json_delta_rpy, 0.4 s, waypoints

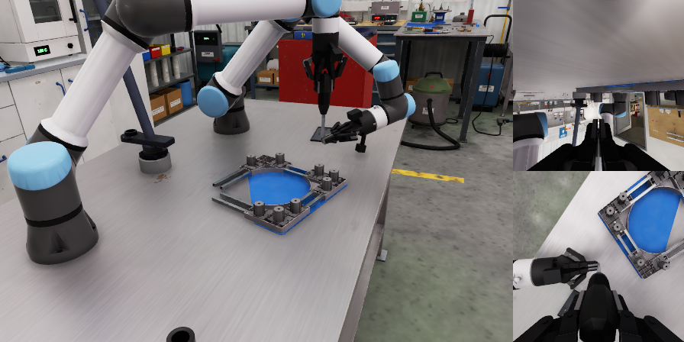R 492 231 1010, 0 1 -100, -79 -62 -1, 34. L 511 245 835, -73 -62 -27, 65 -76 1, 2. Camera 791 -895 1283, -39 81 -43, 91 41 -4

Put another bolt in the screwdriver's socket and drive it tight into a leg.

{"right": {"position": {"x": 0.0, "y": 0.0, "z": 1.2}, "grip": 0.29}, "left": {"rotation": {"roll": -0.1, "pitch": 0.1, "yaw": 0.0}, "grip": 0.18}}
